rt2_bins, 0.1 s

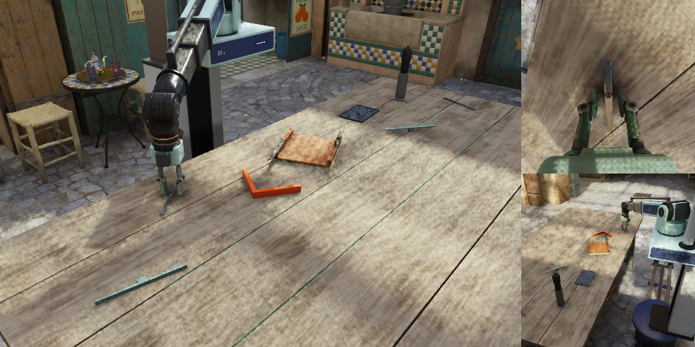R 459 -541 16, 0 0 -100, 79 61 0, 30. Base. Camera 1288 -1081 610, -59 63 -50, 73 68 0

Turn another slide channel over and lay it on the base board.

0 128 128 128 128 128 128 255 128 128 128
